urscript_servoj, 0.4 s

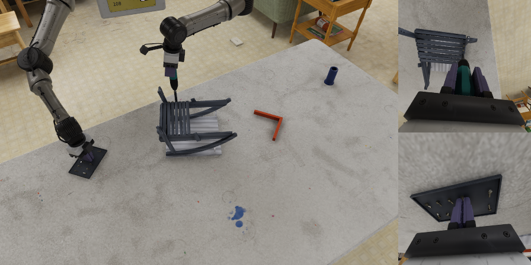R joints 56 36 -74 61 73 -66 -31, 619 -311 18, 9 11 -99, -80 60 -1, 2. L joints 91 31 -91 100 -84 83 -36, 513 84 302, -5 -15 -99, -97 25 1, 30. Torso joints 370. Base. Camera 1458 -31 1064, -62 14 -77, 25 97 -2
servoj([0.9820, 0.6260, -1.2956, 1.0569, 1.2743, -1.1450, -0.5381]) # right
rq_move(250) # right
servoj([1.5904, 0.5452, -1.5837, 1.7535, -1.4614, 1.4410, -0.6253]) # left
rq_move(174) # left
set_torso([0.370])
set_base([0.000, 0.000, 0.0000])

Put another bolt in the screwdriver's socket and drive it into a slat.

servoj([0.9804, 0.6255, -1.2956, 1.0560, 1.2744, -1.1430, -0.5380]) # right
rq_move(244) # right
servoj([1.5980, 0.5443, -1.5806, 1.7553, -1.4586, 1.4481, -0.6218]) # left
rq_move(254) # left
